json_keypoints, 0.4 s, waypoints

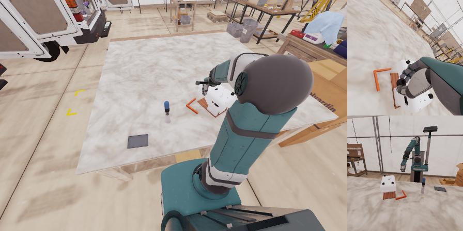R 545 -137 282, 0 1 -100, 95 -31 0, 18, tips 15 30 124, 23 64 126, 6 63 125. Base. Camera 13 161 800, 59 -10 -80, -17 -99 0
{"arm": {"points": [545.3, -137.5, 401.5, 526.9, -130.6, 281.6, 563.4, -142.5, 281.4], "thumb": [15.1, 29.9, 123.7], "index": [23.5, 63.6, 125.5], "middle": [6.2, 62.7, 124.6]}, "base": [0.0, 0.0, 0.000]}

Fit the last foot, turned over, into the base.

{"arm": {"points": [542.6, -230.8, 378.6, 532.4, -225.1, 258.6, 553.8, -236.1, 258.7], "thumb": [15.7, 34.5, 122.6], "index": [23.8, 61.5, 124.3], "middle": [6.1, 60.4, 123.8]}}
